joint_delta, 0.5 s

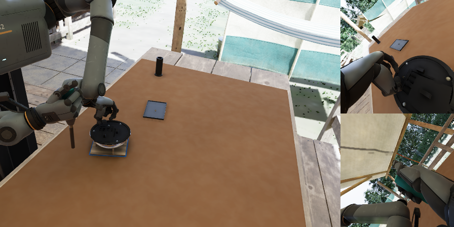R joints 6 58 -30 123 35 22 111, 517 -105 1084, -1 95 32, 98 -4 17, 0, tips 69 94 78, 24 36 85, 6 25 70, -12 22 63. L joints 114 20 -127 88 -71 80 -17, 462 69 836, 4 7 -100, 0 -100 -7, 3, tips 17 -33 108, 25 -61 109, 6 -44 75, -13 -40 67. Torso joints 607. Base. Camera 1046 -617 1478, -35 76 -55, 87 48 10

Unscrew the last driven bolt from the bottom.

R500502501502499498500500t497501501i500499494m500501495r500502494 L484483498470496498489501t500500500i500500500m500500500r500500500 B500500500
